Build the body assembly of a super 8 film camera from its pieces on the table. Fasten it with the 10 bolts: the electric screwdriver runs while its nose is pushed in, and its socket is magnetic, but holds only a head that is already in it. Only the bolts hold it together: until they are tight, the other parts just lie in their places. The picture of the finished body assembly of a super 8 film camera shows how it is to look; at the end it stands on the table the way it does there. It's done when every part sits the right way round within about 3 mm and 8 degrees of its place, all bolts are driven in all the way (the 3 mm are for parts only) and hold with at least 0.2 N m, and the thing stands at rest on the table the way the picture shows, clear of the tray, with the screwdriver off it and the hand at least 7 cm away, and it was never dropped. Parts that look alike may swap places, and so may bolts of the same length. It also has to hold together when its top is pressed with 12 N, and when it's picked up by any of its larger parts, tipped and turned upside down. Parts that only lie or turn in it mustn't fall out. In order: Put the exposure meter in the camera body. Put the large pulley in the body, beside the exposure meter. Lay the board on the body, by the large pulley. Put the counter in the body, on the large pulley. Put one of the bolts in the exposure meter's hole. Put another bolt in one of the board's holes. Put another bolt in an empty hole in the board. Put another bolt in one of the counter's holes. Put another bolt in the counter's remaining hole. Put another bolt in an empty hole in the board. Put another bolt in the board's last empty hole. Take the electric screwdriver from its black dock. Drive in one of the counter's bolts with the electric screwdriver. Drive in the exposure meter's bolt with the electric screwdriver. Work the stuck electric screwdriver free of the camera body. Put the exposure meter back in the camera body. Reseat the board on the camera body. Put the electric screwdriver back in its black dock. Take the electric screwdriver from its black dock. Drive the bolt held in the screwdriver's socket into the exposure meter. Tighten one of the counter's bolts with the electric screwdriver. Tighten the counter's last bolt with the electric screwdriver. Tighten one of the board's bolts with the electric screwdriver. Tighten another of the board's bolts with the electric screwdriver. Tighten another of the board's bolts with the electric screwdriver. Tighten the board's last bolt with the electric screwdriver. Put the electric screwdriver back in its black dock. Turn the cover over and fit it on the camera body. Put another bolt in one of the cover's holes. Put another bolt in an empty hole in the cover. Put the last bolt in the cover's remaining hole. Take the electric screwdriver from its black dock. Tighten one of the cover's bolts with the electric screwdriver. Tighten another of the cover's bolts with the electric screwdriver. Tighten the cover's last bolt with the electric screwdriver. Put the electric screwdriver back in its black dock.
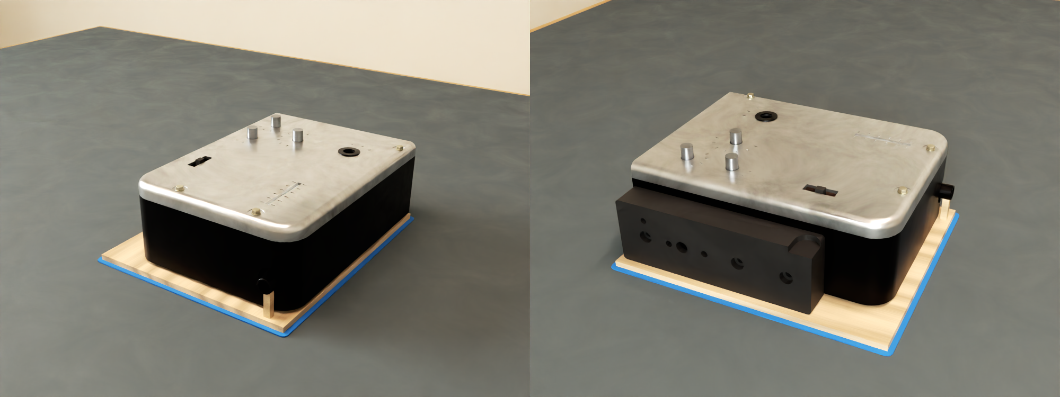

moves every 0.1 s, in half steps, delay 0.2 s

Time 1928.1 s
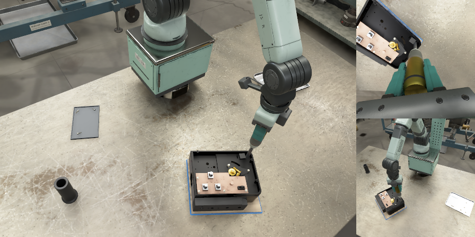C553 R570652353510599503557492582033e532540404

hold
hold
hold
hold
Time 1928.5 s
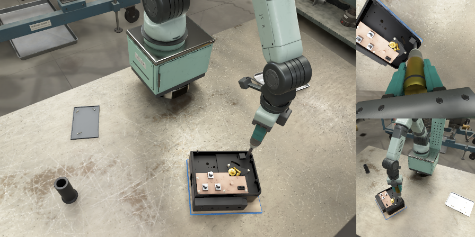C553 R570652353510599503557492582033e532540404

hold
hold
hold
hold
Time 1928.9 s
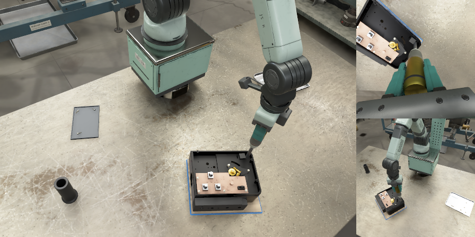C553 R570652353510599504557492582033e532540404

hold
hold
hold
hold
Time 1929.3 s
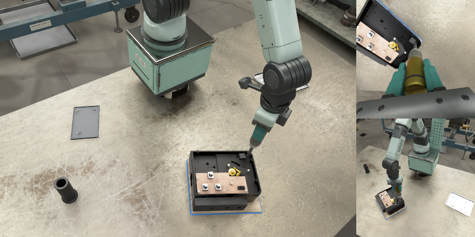C553 R570652353510599504557491582033e532540404

hold
hold
hold
hold
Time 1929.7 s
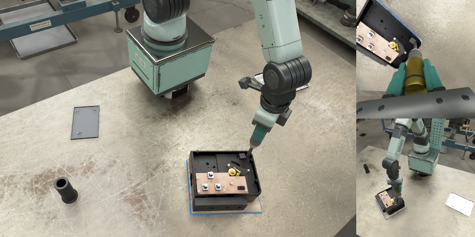C553 R570652353510599503557492582033e532540404

hold
hold
hold
hold
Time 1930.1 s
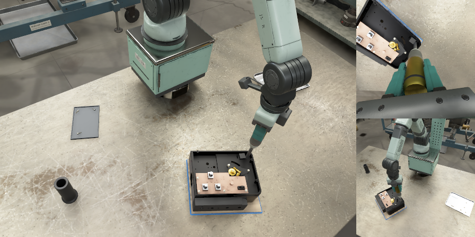C553 R570652353510599504557492582033e532540404

hold
hold
R497504499
hold
